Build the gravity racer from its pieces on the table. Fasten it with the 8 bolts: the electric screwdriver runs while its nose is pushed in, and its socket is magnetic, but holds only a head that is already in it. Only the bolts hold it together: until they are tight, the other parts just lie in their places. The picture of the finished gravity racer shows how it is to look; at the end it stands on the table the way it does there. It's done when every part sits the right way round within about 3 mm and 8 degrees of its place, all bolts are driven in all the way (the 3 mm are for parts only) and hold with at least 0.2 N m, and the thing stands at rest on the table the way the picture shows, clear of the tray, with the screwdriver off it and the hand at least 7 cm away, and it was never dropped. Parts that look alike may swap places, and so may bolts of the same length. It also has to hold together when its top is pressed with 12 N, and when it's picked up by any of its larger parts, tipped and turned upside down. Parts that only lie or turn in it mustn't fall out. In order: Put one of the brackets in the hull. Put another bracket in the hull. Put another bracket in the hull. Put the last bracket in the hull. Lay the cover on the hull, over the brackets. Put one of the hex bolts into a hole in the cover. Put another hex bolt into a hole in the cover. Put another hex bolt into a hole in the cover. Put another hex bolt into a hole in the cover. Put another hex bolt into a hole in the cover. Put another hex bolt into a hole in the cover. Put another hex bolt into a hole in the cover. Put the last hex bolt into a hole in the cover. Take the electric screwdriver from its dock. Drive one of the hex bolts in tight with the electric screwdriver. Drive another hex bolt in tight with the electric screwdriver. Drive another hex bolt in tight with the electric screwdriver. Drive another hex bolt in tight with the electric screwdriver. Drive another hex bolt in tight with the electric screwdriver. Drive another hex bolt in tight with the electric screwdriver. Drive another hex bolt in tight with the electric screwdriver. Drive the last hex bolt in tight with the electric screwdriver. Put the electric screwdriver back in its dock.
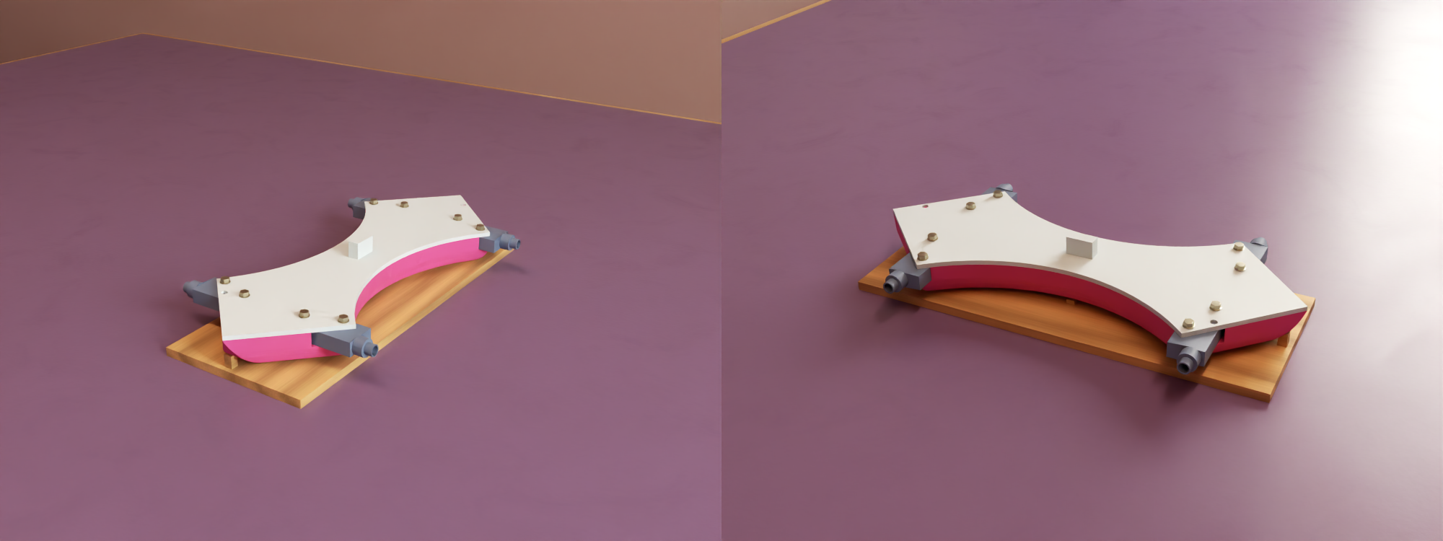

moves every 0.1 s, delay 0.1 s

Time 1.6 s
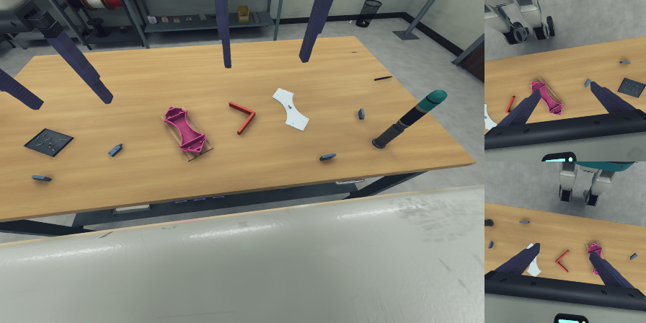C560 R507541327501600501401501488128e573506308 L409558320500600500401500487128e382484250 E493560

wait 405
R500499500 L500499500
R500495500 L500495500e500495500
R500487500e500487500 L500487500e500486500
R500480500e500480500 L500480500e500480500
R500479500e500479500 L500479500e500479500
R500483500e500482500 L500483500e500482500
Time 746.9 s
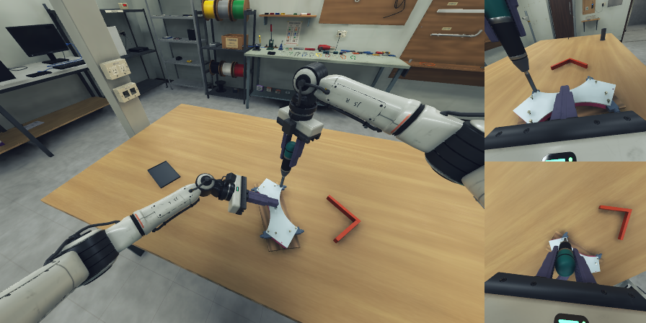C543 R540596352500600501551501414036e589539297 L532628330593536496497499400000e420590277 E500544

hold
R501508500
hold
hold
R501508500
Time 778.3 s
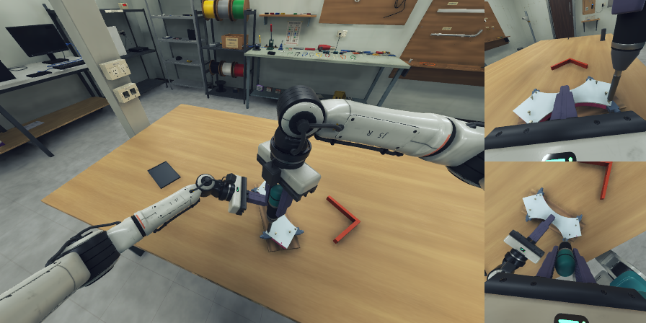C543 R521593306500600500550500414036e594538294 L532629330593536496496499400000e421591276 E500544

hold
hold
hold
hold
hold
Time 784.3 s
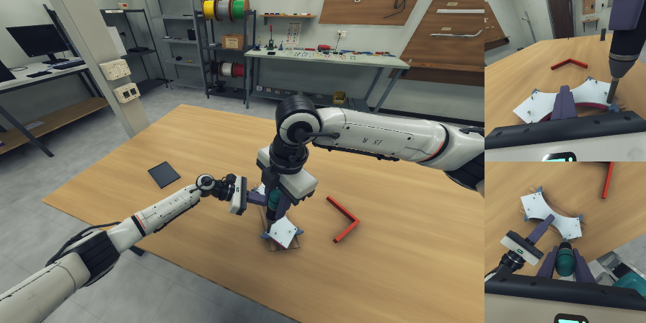C543 R521597306500600500551500414036e594540294 L532629330593536496496499400000e421591277 E500544

R501506500
hold
hold
R500506500
R500507500
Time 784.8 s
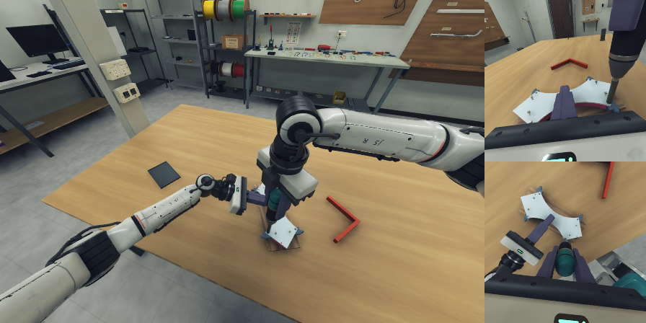C543 R521597306500600500551501414036e594540294 L532629330593536496496499400000e421591277 E500544

hold
hold
hold
hold
hold
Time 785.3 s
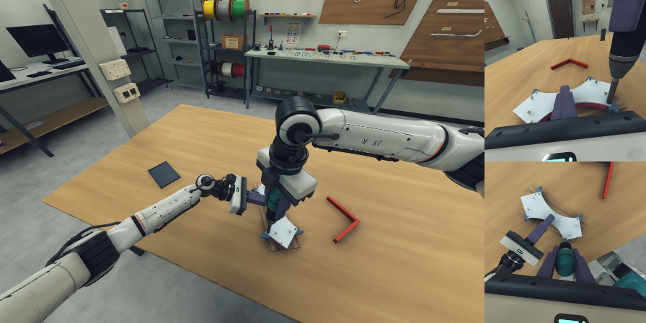C543 R521597306500600500551501414036e594540294 L532629330593536496496499400000e421591277 E500544

hold
R501507500
hold
hold
hold
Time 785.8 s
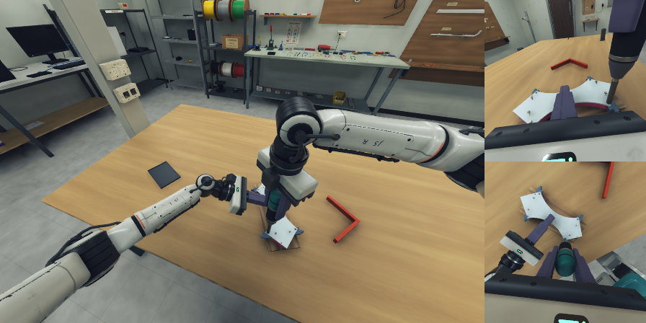C543 R521597306499600501551501414036e595540294 L532629330593536496496499400000e421591277 E500544

hold
R500507500
hold
hold
hold
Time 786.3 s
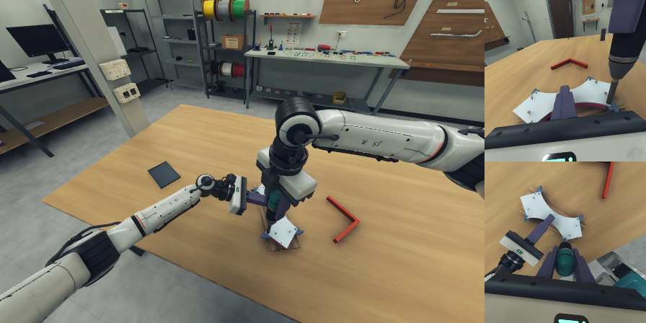C543 R521598306500600501551501414036e594540294 L532629330593536496496499400000e421591277 E500544

hold
hold
hold
Re495534498
hold
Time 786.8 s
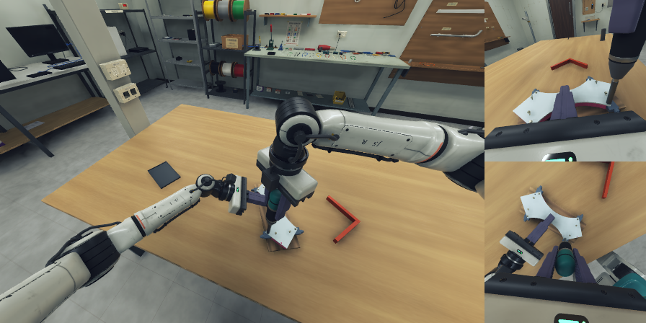C543 R521598306500600501551501414036e593546294 L532629330593536496496499400000e421591277 E500544

R501506501
R501503501e503497499
R501498501e503489500
R502491501e504482501
R504488500e506479500
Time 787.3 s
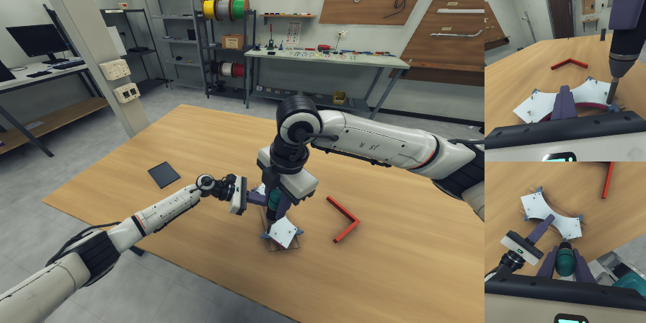C543 R521596306499600500551500414036e594544294 L532629330593536496496499400000e421591277 E500544

R510487499e509480497 L498505500
R512491498
R512498498499500500500
R509501499
R505501499
